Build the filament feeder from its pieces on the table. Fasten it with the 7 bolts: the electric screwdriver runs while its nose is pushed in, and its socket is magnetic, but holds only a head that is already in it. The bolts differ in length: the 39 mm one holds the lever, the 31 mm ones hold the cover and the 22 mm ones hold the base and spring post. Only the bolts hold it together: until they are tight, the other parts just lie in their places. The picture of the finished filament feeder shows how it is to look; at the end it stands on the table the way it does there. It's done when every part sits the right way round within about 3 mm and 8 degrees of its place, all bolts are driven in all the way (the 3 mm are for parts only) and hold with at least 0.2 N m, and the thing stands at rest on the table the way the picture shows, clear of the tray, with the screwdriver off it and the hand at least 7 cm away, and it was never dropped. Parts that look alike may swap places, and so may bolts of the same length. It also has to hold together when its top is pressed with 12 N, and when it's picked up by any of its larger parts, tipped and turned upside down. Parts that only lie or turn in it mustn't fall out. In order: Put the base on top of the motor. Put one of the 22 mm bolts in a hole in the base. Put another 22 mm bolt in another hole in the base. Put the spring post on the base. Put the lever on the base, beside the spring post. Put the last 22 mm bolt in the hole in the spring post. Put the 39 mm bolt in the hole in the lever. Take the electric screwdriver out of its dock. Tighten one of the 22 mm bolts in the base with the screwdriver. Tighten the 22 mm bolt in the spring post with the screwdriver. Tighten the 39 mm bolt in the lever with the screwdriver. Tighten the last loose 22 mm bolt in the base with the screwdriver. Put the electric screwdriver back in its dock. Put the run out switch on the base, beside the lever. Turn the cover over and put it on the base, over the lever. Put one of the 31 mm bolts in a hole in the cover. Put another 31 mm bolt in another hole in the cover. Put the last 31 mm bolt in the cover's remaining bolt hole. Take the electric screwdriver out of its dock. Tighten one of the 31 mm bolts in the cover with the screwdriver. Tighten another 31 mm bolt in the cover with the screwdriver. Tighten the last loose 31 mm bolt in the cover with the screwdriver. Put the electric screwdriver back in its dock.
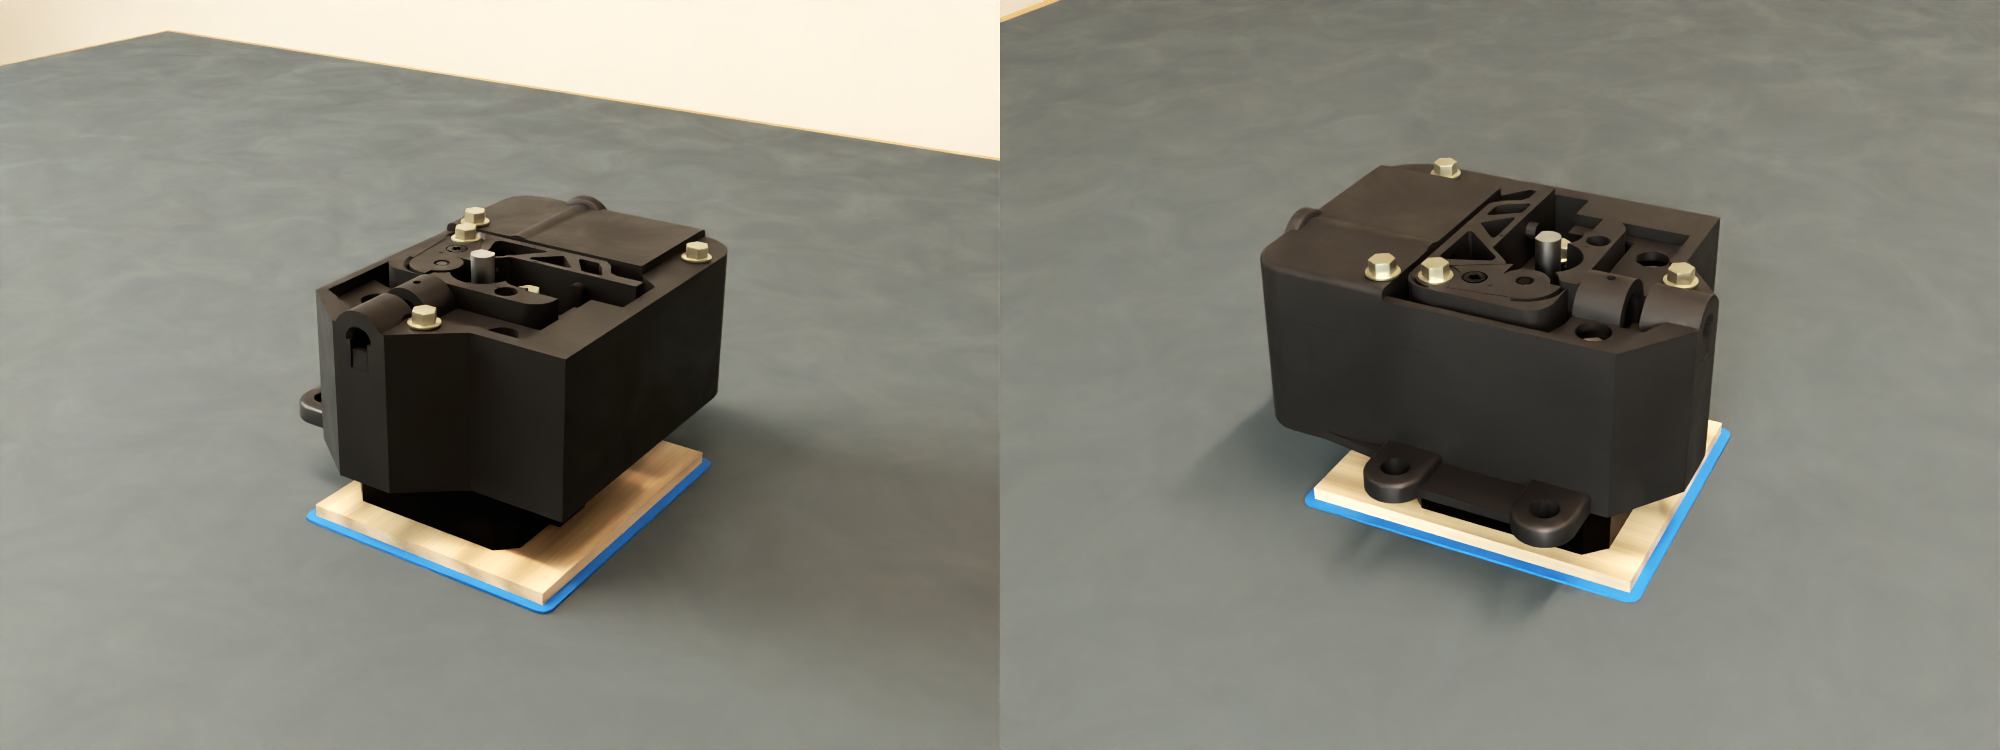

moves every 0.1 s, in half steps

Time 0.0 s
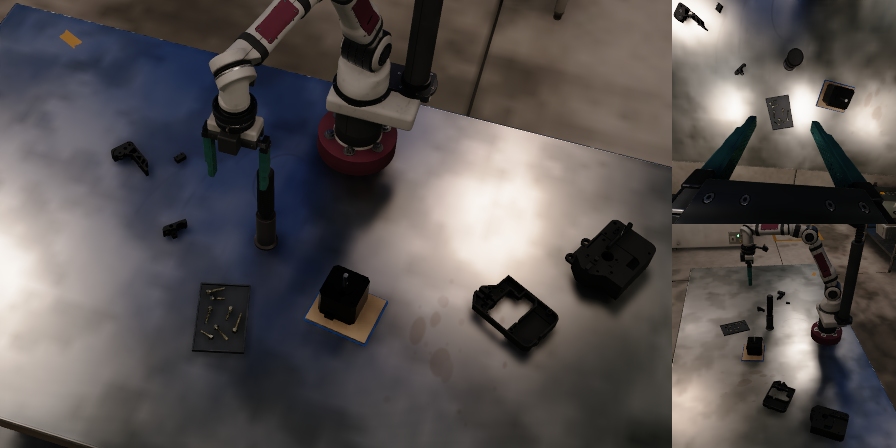C553 R478816512502600500596498471080

hold
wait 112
R510504501
R525508503500502500500
R545512505500504500500
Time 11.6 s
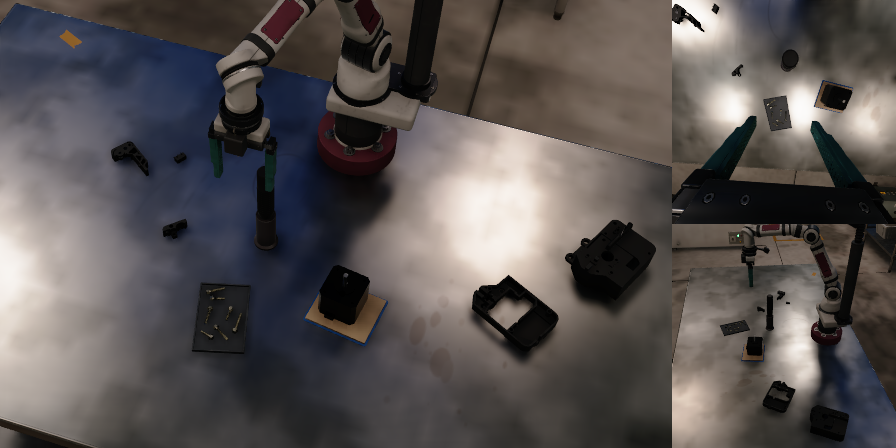C553 R482817513502600500595498470080

R565518506500506498500
R584526508500506496500
R596530508500506496500
R604530509500508496500
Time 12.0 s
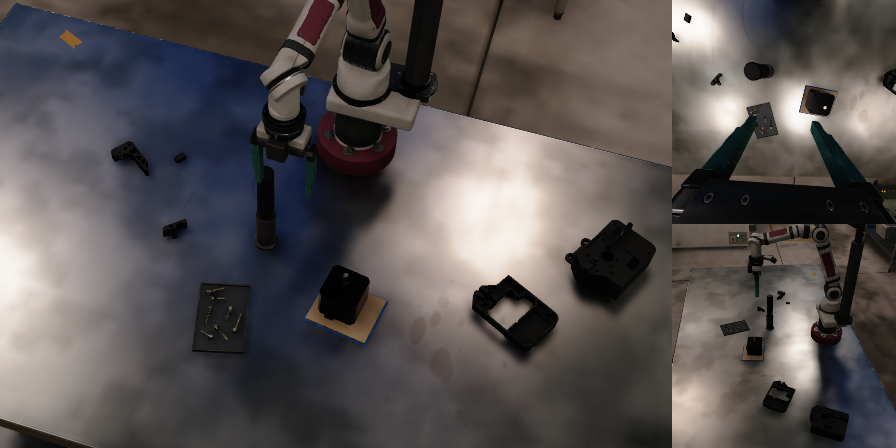C553 R500823515503600499594497465080

R606530509500508496500
R606530509500508496500
R604530509500508496460
R604532509499506494460
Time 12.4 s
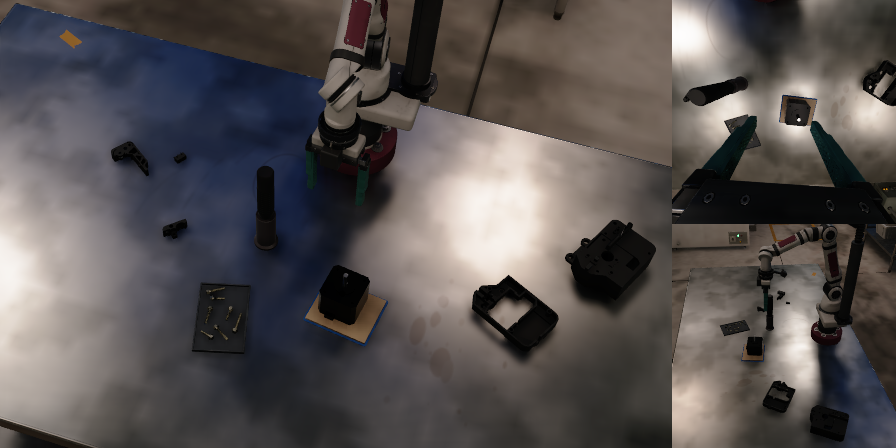C553 R523829517504600498591496460072

R604532509501506494460
R606532509501508494460
R606532507501508494468
R606532507501508494500
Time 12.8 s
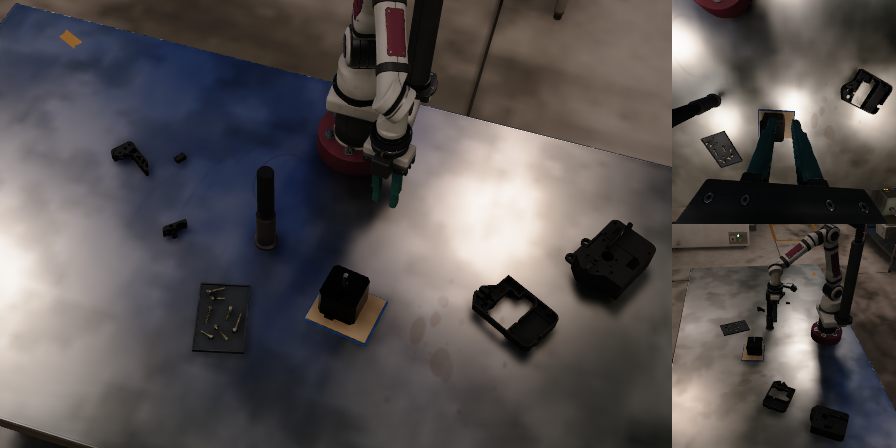C553 R545836519506600499589494455018

R606530509501508494500
R604530509501508494500
R604532511501508494500
R604532511501508494500
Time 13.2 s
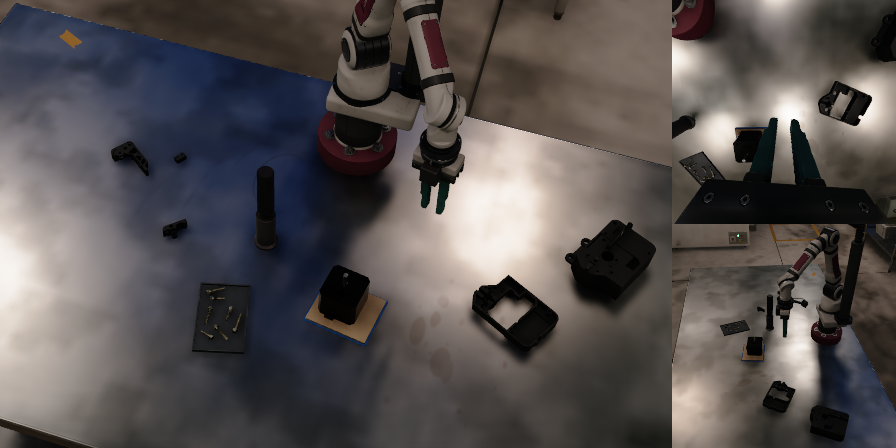C553 R568843522507600499586493449018

R604532509503508494500
R604532509503506494500
R604532509503506494500
R606532509503508496500
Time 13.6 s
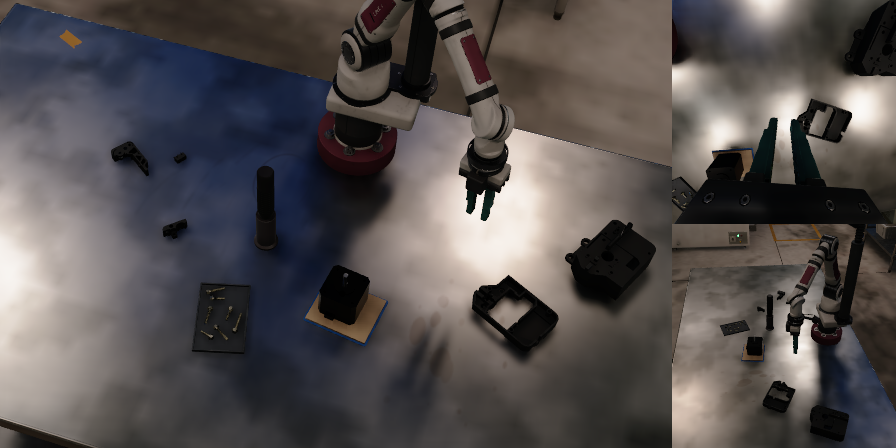C553 R590850525509600502583493445018

R606532509503508496500
R604532509503508496500
R604532507503508494500
R604530507503508494500
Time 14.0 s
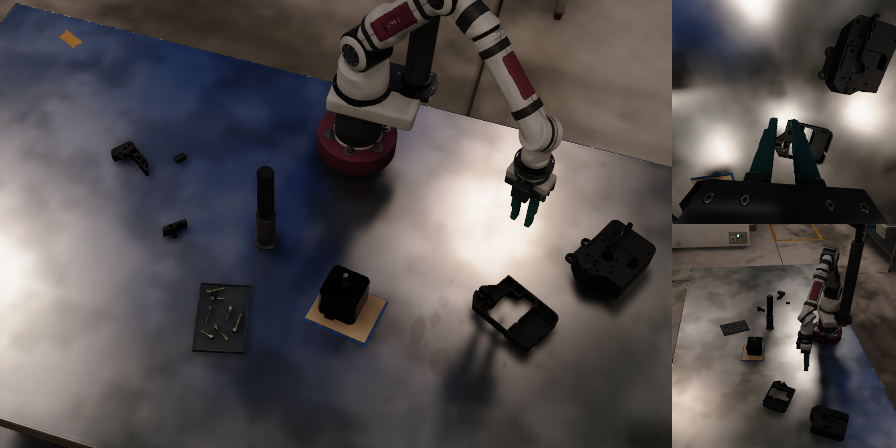C553 R612857527510599504579494439018

R604530509503506496500
R606532509504506498500
R608532509504508498500
R608532509503508496500
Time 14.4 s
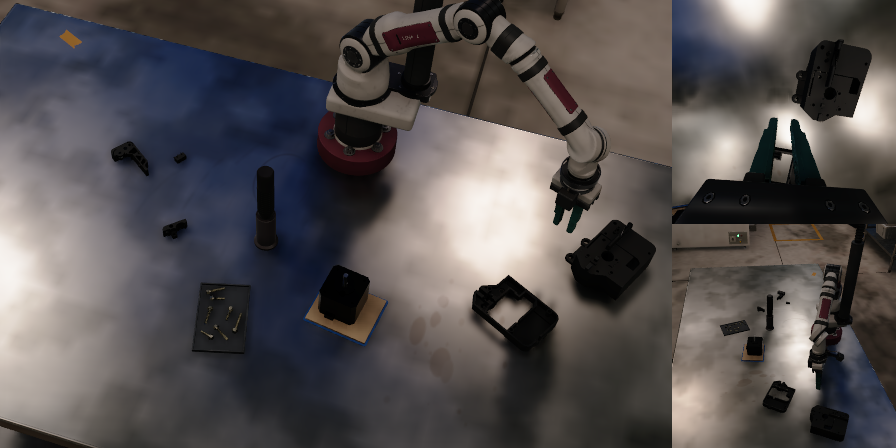C553 R634864530510599507576497435018

R604532509503508496500
R594530509504506498500
R581526506504506498500
R561518505
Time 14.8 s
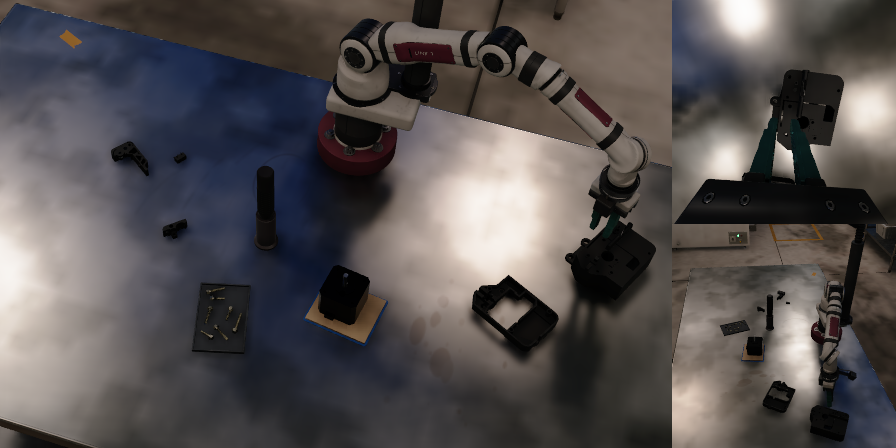C553 R652870533510599510573499432018

R541512503502502498500
R520506502
R508502499500502498500
hold
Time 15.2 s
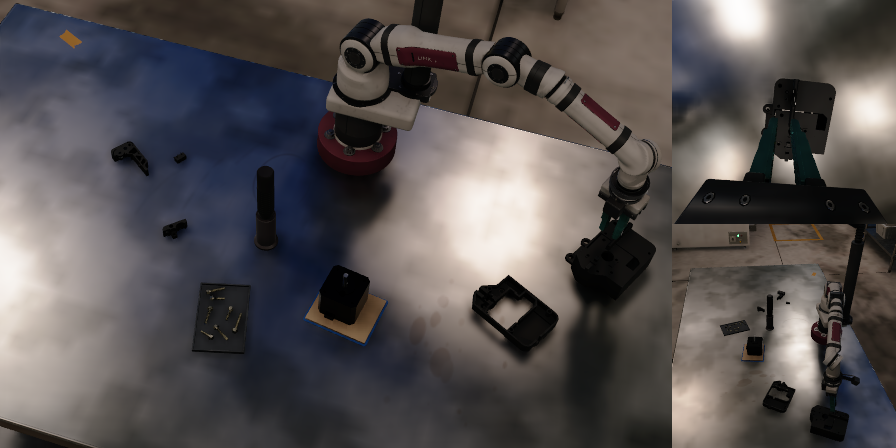C553 R656871533511599510572499431018

R502500500500500498500
R500500500
hold
hold
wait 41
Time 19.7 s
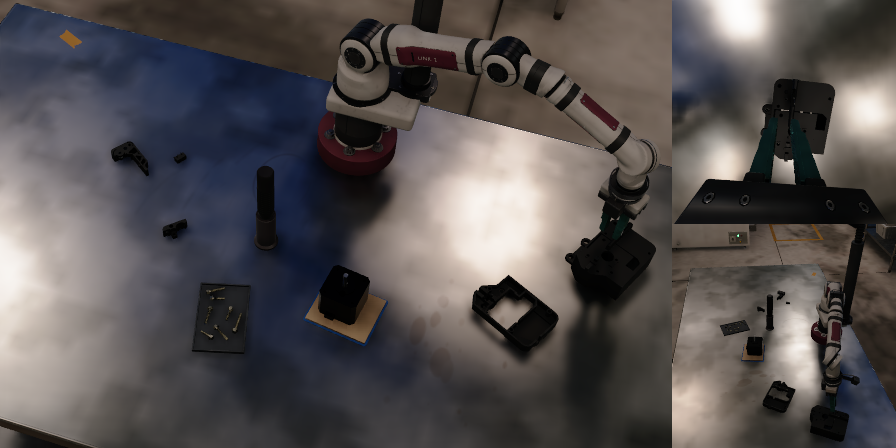C553 R656871533512599510572498431018

R502502500
R502504498
R503508496
R507514495500502500500
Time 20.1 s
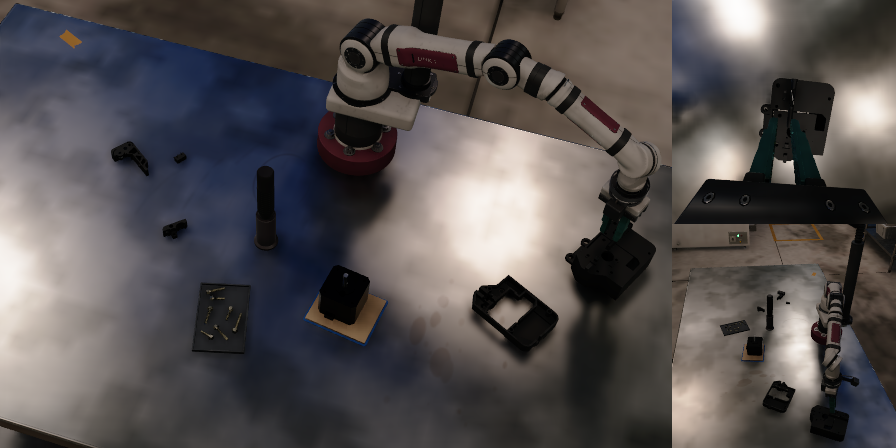C553 R657872532512599510572498431018

R509520495
R509524495
R509522495
R506520497
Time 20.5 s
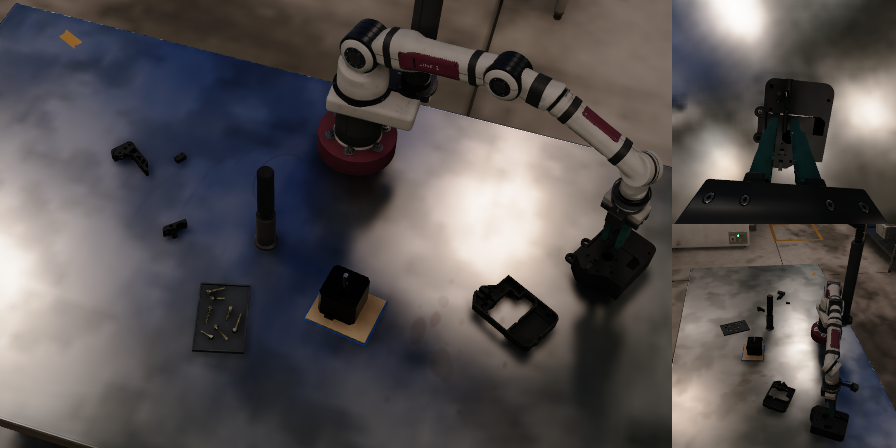C553 R659877531511599510572499430018

R504516498
R502510500
hold
R500502500
R500500500500502500500
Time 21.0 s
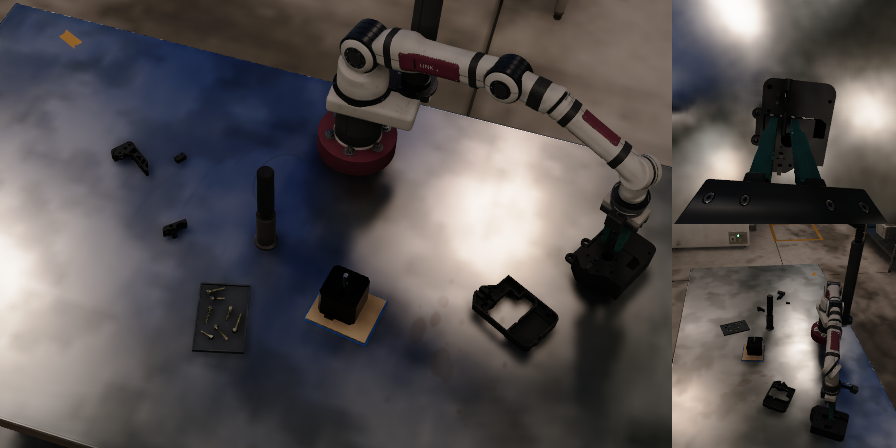C553 R659879531512599510572498430018

hold
R500500500500500500482
hold
hold
